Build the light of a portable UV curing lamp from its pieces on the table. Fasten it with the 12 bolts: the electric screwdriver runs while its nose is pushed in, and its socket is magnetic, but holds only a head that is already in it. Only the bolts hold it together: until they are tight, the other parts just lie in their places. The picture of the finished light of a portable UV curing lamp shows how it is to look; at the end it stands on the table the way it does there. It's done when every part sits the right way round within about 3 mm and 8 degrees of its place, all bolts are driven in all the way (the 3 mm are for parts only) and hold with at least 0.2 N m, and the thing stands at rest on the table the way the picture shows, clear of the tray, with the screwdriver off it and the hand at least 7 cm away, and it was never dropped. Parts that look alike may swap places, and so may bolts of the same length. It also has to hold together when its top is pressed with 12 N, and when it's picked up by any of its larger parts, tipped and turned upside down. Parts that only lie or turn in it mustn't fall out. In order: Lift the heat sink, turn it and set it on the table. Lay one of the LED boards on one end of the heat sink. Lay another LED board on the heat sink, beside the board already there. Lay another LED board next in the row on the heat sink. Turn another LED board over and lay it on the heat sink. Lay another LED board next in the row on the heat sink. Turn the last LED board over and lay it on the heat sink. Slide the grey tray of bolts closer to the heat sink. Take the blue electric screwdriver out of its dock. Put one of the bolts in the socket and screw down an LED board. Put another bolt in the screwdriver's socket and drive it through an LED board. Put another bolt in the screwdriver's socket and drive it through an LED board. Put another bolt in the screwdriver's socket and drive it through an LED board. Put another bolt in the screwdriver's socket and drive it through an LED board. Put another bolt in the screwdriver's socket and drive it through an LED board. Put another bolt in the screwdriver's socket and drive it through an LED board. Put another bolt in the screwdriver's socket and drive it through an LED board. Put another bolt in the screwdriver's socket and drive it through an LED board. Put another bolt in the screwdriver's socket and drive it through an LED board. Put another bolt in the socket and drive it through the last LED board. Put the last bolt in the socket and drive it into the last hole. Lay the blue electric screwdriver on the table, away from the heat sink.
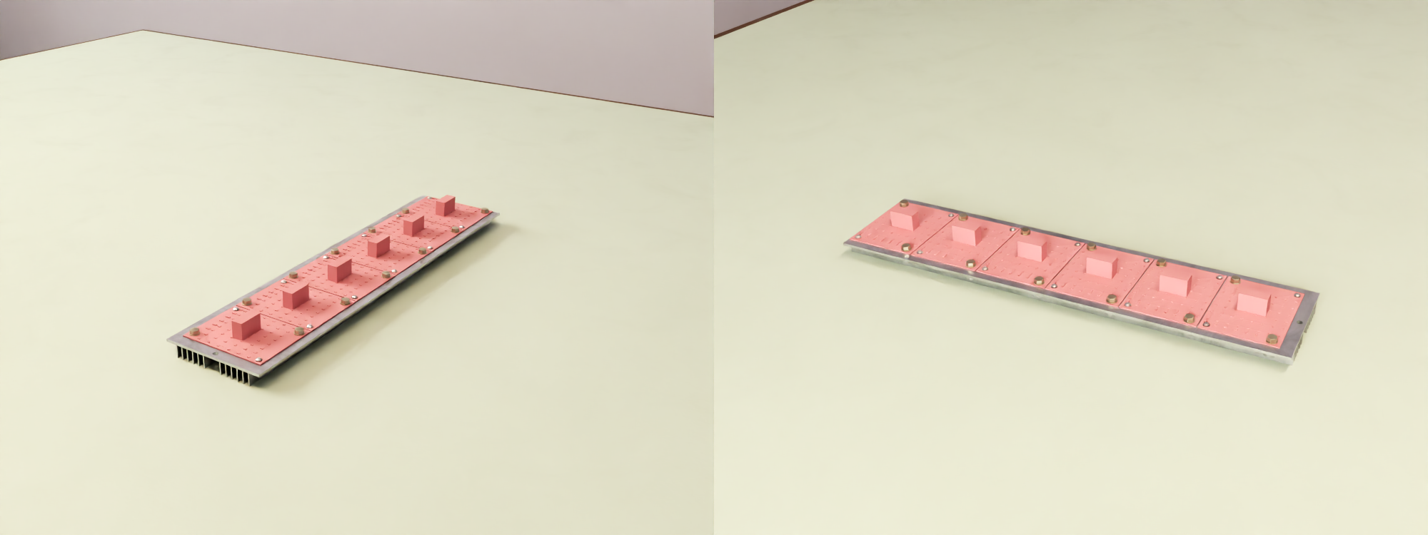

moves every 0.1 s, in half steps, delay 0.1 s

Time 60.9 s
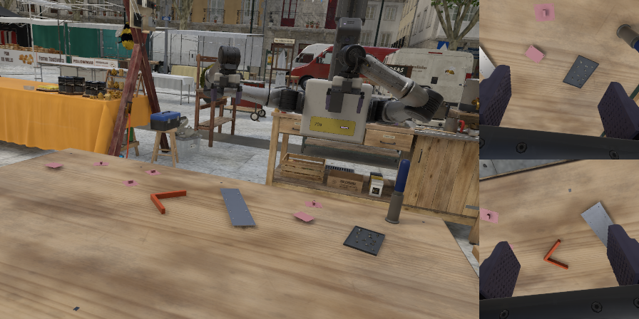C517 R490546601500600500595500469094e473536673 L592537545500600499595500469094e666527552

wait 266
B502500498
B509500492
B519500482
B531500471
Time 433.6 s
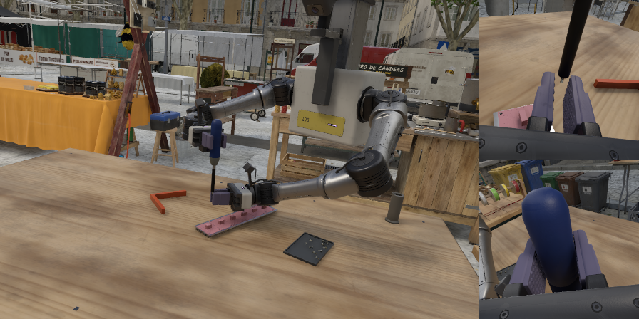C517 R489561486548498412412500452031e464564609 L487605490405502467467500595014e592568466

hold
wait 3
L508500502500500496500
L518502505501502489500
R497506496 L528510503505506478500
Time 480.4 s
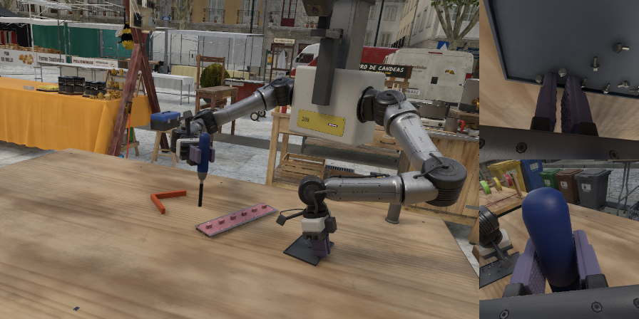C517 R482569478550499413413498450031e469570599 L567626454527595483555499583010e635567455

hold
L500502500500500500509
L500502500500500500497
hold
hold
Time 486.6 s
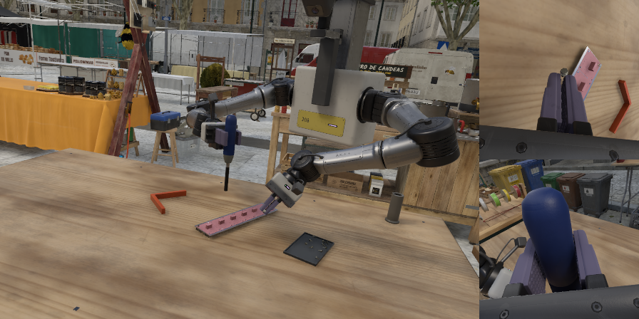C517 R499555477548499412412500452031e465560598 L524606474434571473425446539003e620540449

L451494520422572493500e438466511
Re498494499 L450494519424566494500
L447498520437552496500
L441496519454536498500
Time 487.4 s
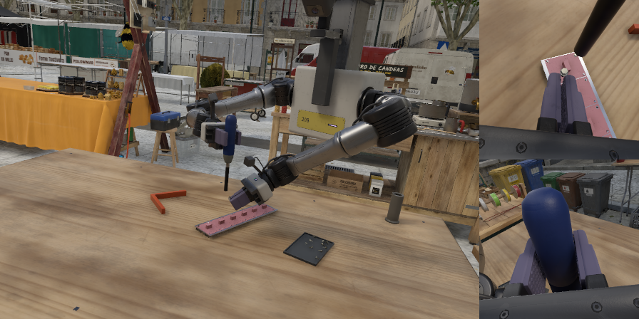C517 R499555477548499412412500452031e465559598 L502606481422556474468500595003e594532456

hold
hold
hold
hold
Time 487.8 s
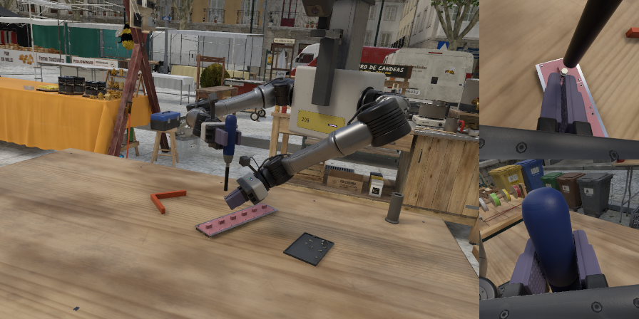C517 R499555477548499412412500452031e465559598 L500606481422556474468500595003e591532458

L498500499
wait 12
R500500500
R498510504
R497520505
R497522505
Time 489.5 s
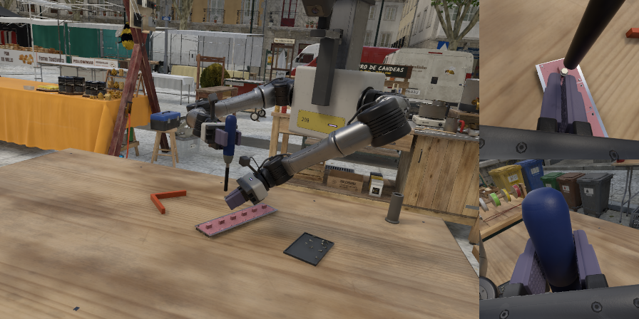C517 R499556477548499412412500452031e465560599 L500606481422556474468500595003e591533458

R499518502
R500512500
R503508499 L498500499498500504500
R503508499 L498500499495500513500
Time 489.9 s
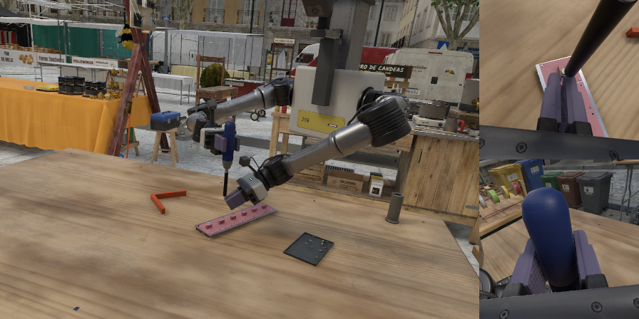C517 R499560478548498412412500452031e466563599 L500606481422556474468500595003e591533458

R500506500 L498502499492500523496
R500504500 L498502499490500528500
R500502500 L494498499490500533500
R498502499 L492498498490500533509
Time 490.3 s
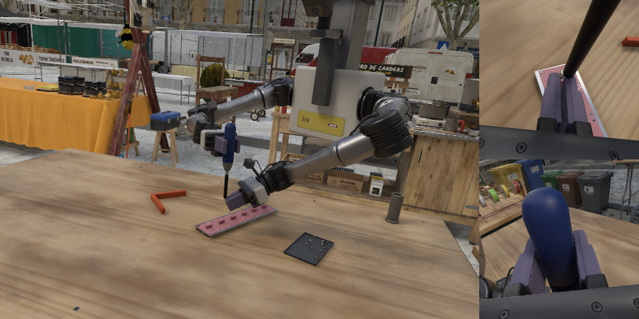C517 R499561478548499412412500452031e466564599 L500607481415544471468500595003e594541457

R498504499 L494496499491500531500
L495496497489500530497
R500504500 L495496497488500532500
L493496496490500533500
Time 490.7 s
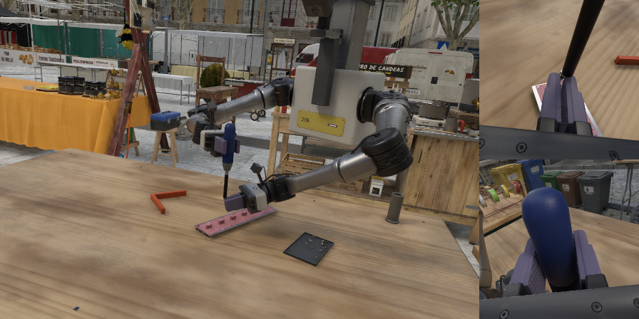C517 R499561478548498412412500452031e466564599 L498607481408522469468500595003e597552458

L492494498491500531509
L495496497494500520500
R498504499 L498496499
L499496497499500502497
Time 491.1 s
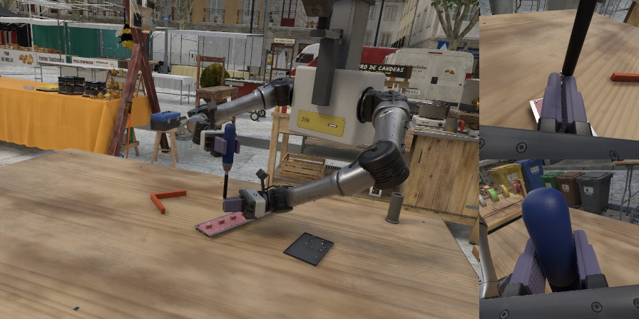C517 R499561478548498412412499452031e466565599 L497607480405502468468500595002e598560460

L500496500
R499498502
R499492502 L500496500499500502509
R498488499 L498496499
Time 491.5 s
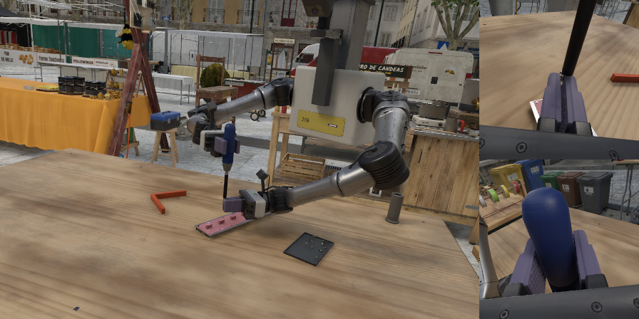C517 R499561478548498412412500452031e466564599 L497607480405502468468500595003e598560460

R498486499
hold
R500494500
L502504501
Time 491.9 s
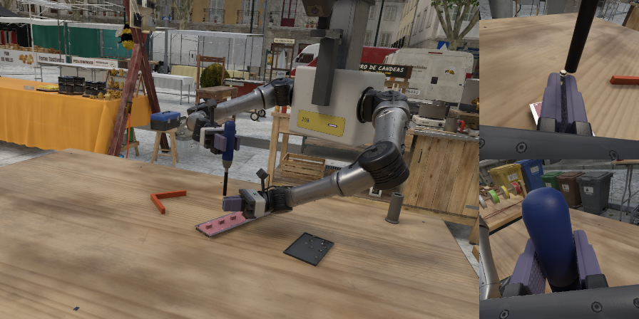C517 R499559478548499412412500452031e466563599 L497606480405501468468500595003e598560460

hold
hold
hold
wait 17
R500504496
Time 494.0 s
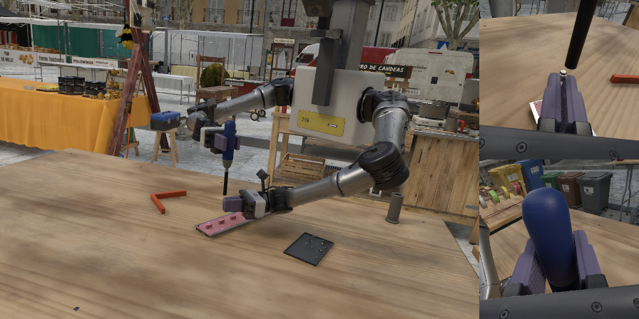C517 R499559478548499412412500452031e466562599 L497606480405501468468500595003e598561460

R500510491
R500510491
R500508496
R502504501 L498498499
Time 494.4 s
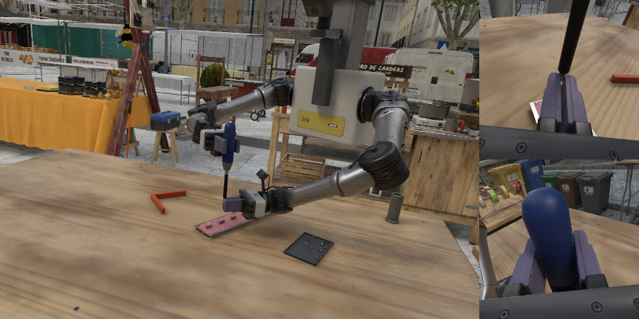C517 R499561476548498412412500452031e467564598 L497606480405501468468500595003e598561460

hold
R501502503
R499502502
R496502500
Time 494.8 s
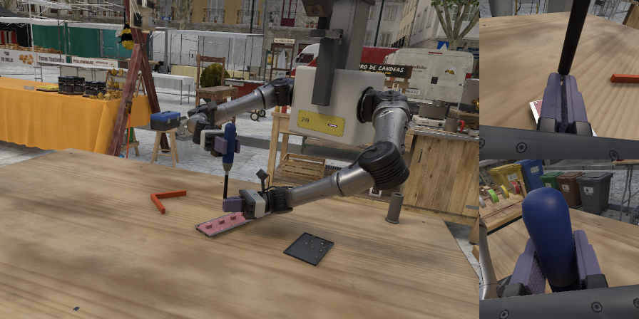C517 R499561477548498412412499452031e467564598 L497607480405501468468500595003e598561460

R495502497
R497502496
R502502496 L500496500
R503502499
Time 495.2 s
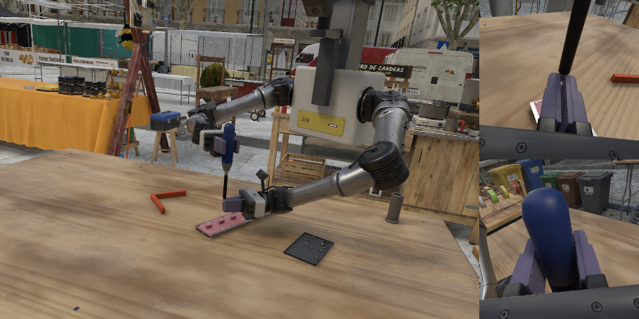C517 R499561476548498412412500452031e467564598 L497607480405502468468500595003e598561460

R504502502
R502504501
R500508500
R498510499
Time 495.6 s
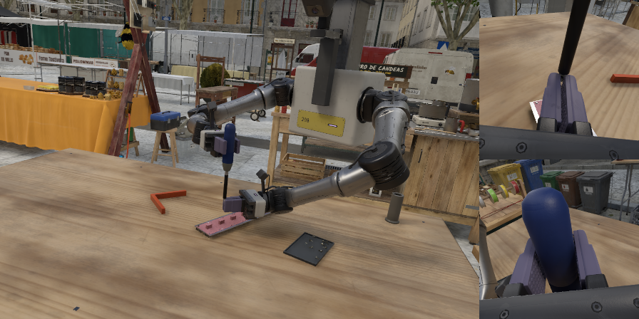C517 R499561477548499412412500452031e467564598 L497607480405501468468500595003e598561460

R500512500
R501510498
R501508498
hold
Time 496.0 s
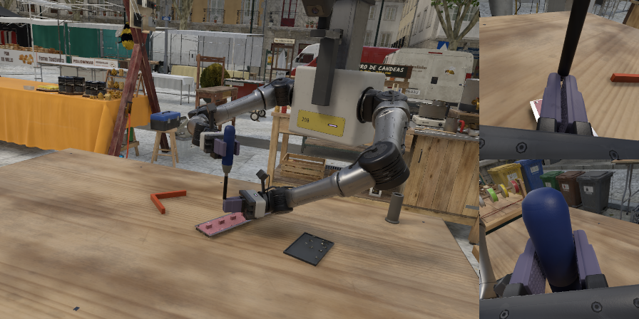C517 R499562476548499412412500452031e467565598 L497607480405502468468500595003e598561460

hold
hold
L498496499
R500500500
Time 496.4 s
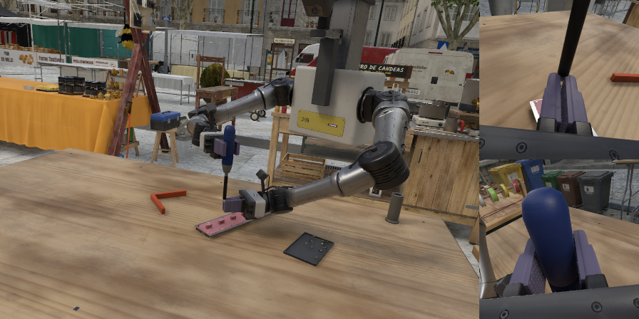C517 R499563476548499413413500452031e467565598 L497607480405502468468500595003e598560460

R500496500
R500500500 L500500500500500500500
L500502500
R501504498
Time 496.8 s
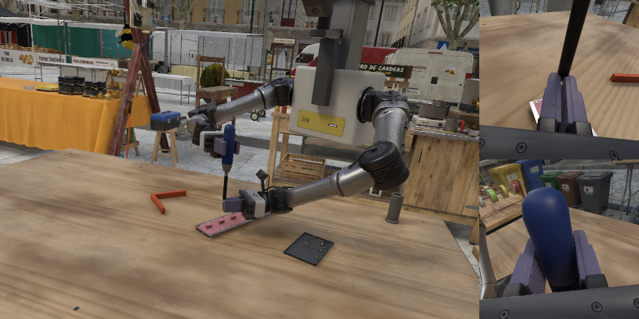C517 R499562476548498412412500452031e467565598 L497607480405502468468500595003e598561460

L501498498
hold
hold
hold
hold
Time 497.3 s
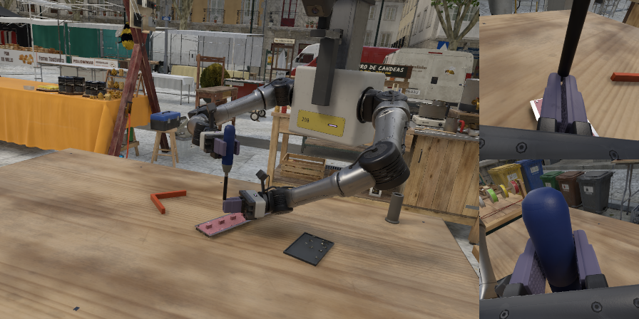C517 R499562476548498412412500452031e467565598 L497607480405502468468500595003e598560460

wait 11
L500498500499500502515
L500498500500500500511
hold
hold
L498498499499500502500
hold
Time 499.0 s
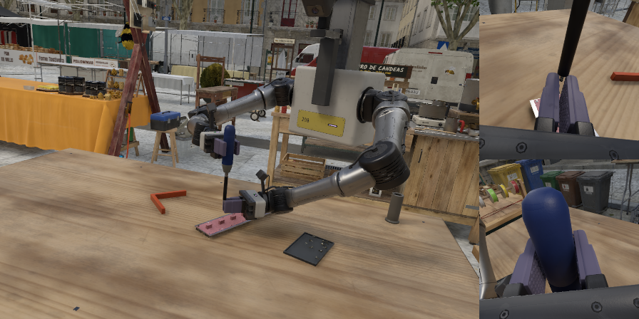C517 R499562476548499412412500452031e467565598 L497607480405503468468500595010e598560460

hold
hold
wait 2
R500498500 L506500501502500496500
L520504508503502486500
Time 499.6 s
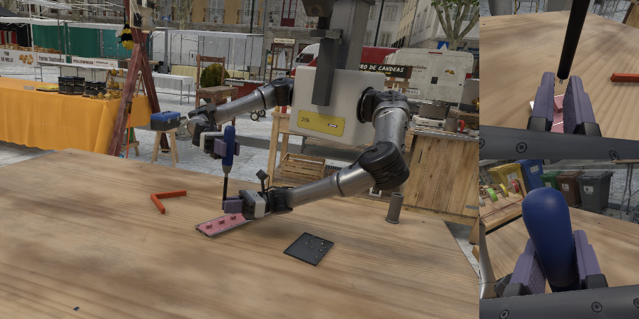C517 R499563476548499412412500452031e467565598 L497607480405502468468500595013e598561460

R500502500 L534512509508506472500
R498512499 L544532507511508458500
R497526496 L542546502513510453500
R494542495 L530548498512508459500e501458489
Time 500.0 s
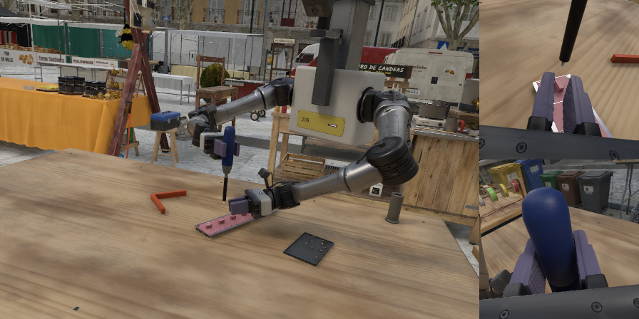C517 R499564476548499412412500452031e467566598 L503610482406521472472501596013e602555456

R491556495 L518536496508506472500
R489564494 L506518497503504486500
R491558495 L503506499
R496542495
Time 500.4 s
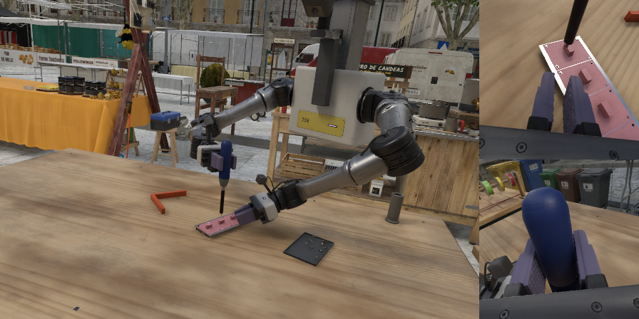C517 R497574475548499412412500452031e472575598 L508617481412541478476501597013e602549455

R497526496
hold
R498502499
hold
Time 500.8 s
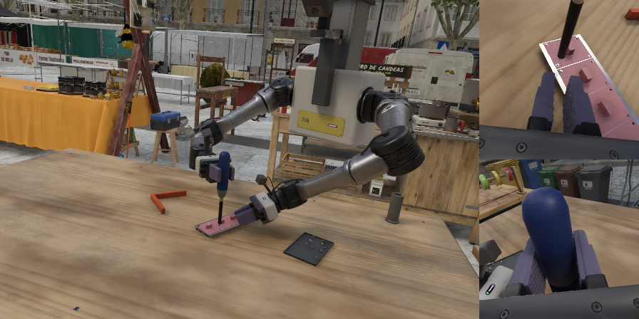C517 R497581475548499412412500452031e474579597 L508617481412542478477501597013e602549455

hold
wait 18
R500500500 L497498505500498500486
R501504498 L494496515501496498500
R501508498 L487492534503494495500
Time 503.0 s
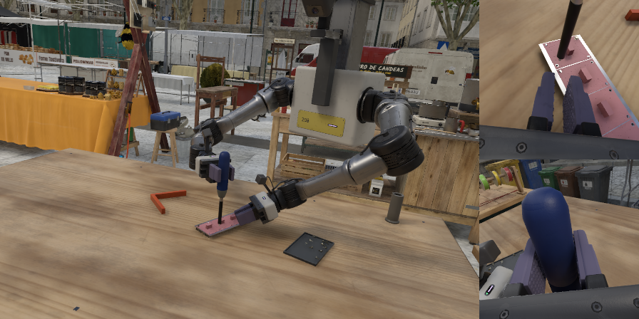C517 R497581475548499412412500452031e474579597 L508617482412542478476501597013e602549455

R501510498 L481488553503492490500
R500508500 L481492562504490488500
R500508500 L482504556503490490500
R500508500 L489516539501494494500
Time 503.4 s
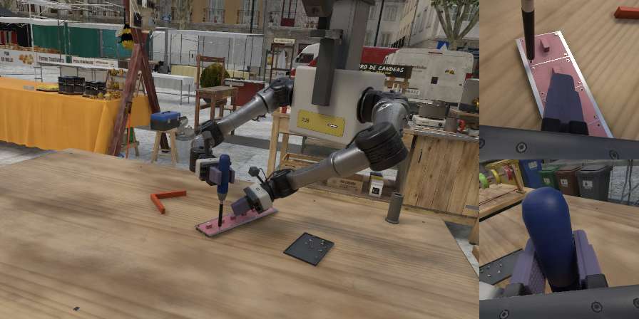C517 R497583474548499412412500452031e475581597 L504616493416548474470500595000e593548458

R500506500 L495522518
R499504497 L501518503
L503512499
R500500496
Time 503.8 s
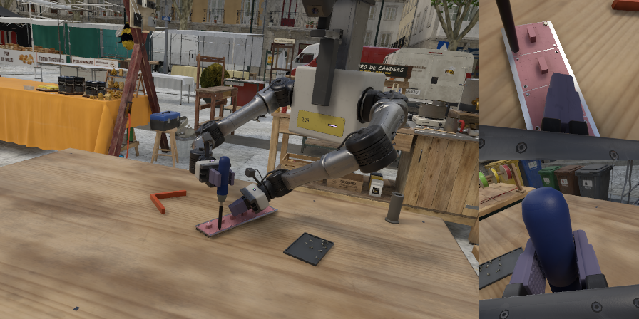C517 R497584474548499412412500452031e476581597 L503619496418549472468501595000e588550461

R503500499
R504500502
R503498504 L503508499
R500500504
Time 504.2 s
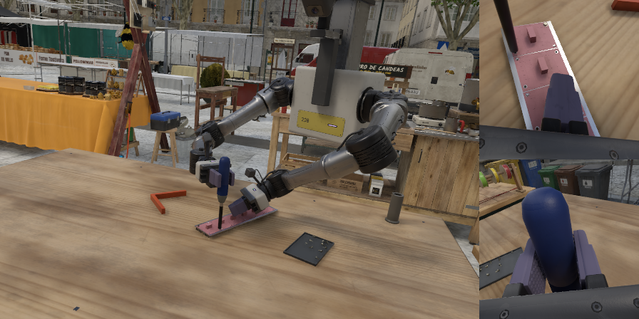C517 R497585474548499412412500452031e476581596 L503619496417549472468500595000e588551461

R496500503
hold
R497498496
R500498496
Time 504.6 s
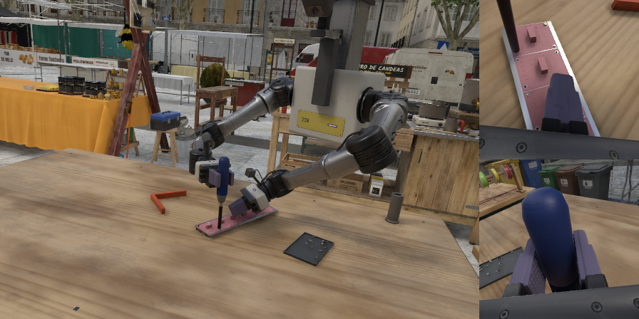C517 R497585474548499412412500452031e476582597 L503619496417549472468500595000e589551461

R502498496
R504500500
hold
R501502503
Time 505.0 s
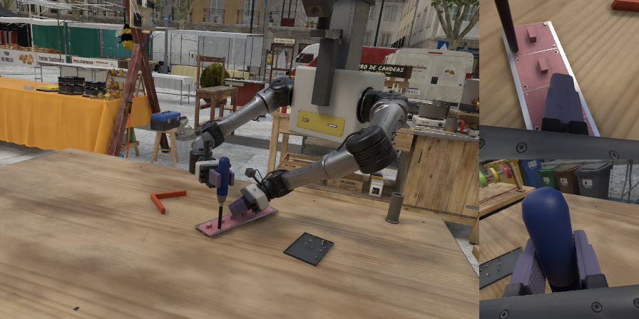C517 R497585474548499412412500452031e476581596 L503619496417549472468500595000e589551461

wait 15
R500502500
R502502501
hold
R503504504
R500504504
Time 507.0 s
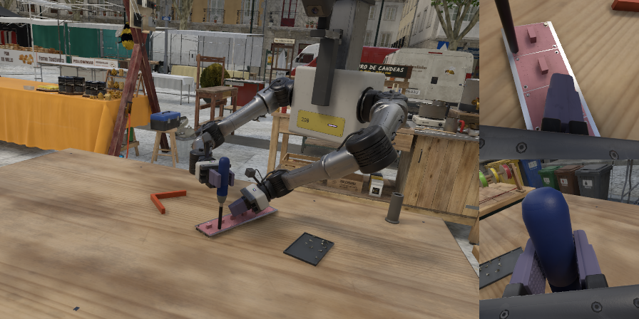C517 R497585474548499412412500452031e476582597 L503619496417549472468500595000e589551461

R496504503
R496504500
R499504497
R504504497
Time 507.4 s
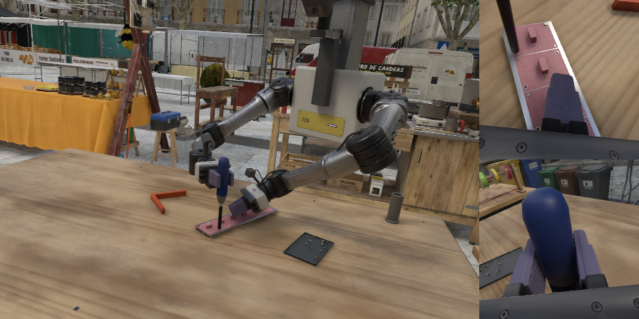C517 R496585474548498412412500452031e477582597 L503619496417549472468500595000e589551461

R505504498
R505504503
R503504506
hold
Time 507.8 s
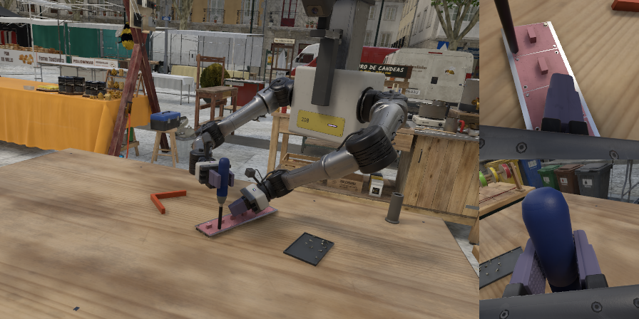C517 R497585474548499412412500452031e476582596 L503619496417549472468500595000e589551461

R499506502
R497508501
R500508500
R502510501
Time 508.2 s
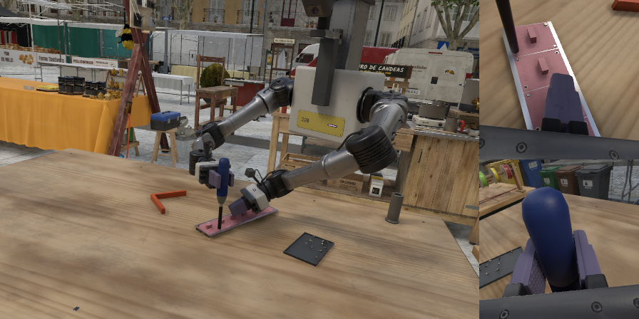C517 R497585474548498412412500452031e477582597 L503619496417549472468500595000e589551461

hold
R499510502
R498510504
hold
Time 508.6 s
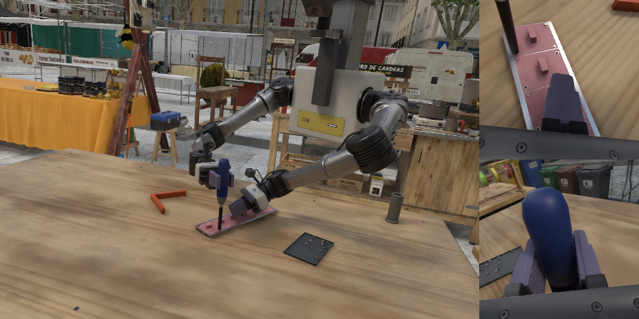C517 R497586474548498413412500452031e477583597 L503619496417549472468500595000e589551461

hold
R500508500
hold
hold
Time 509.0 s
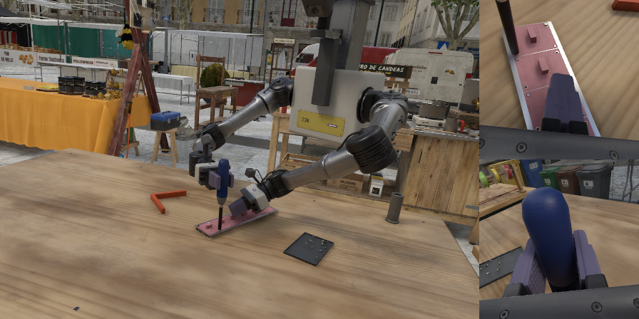C517 R497586474548498412412501452031e477583597 L503619496417549472468500595000e589551461

hold
R502508501
hold
R500510500
